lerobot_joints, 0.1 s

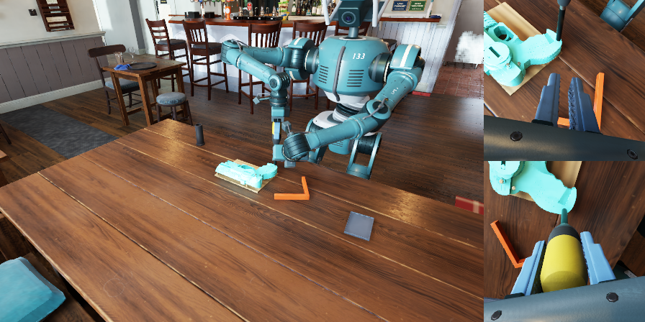R joints 103 41 -108 121 -87 77 138, 372 -137 958, 1 -1 -100, -87 -50 0, 37. L joints 72 -2 -66 30 -73 105 68, 488 -30 933, -61 -47 -64, -57 82 -5, 12. Torso joints 409. Base. Camera 1279 373 1443, -69 -52 -51, -59 80 -3
{"right_j1.pos": 103.0, "right_j2.pos": 40.9, "right_j3.pos": -108.1, "right_j4.pos": 121.0, "right_j5.pos": -86.8, "right_j6.pos": 77.0, "right_j7.pos": 138.3, "right_grip.pos": 34, "left_j1.pos": 71.9, "left_j2.pos": -2.4, "left_j3.pos": -65.5, "left_j4.pos": 29.8, "left_j5.pos": -73.5, "left_j6.pos": 105.0, "left_j7.pos": 67.7, "left_grip.pos": 11, "t1.pos": 408.5, "forward.pos": 0.0, "left.pos": 0.0, "turn_left.pos": 0.0}

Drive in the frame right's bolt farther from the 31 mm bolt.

{"right_j1.pos": 102.4, "right_j2.pos": 41.1, "right_j3.pos": -108.4, "right_j4.pos": 121.1, "right_j5.pos": -87.4, "right_j6.pos": 76.4, "right_j7.pos": 138.3, "right_grip.pos": 0, "left_j1.pos": 72.0, "left_j2.pos": -2.5, "left_j3.pos": -65.5, "left_j4.pos": 29.4, "left_j5.pos": -73.5, "left_j6.pos": 105.1, "left_j7.pos": 67.5, "left_grip.pos": 11, "t1.pos": 408.3, "forward.pos": 0.0, "left.pos": -0.1, "turn_left.pos": 0.0}
